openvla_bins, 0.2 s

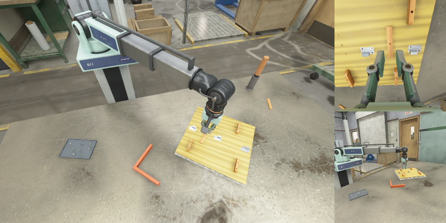R 179 78 682, 0 62 78, -89 -36 28, 22. Base. Camera 670, -1 -64 -77

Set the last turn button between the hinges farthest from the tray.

128 128 128 128 128 128 58 128 128 128
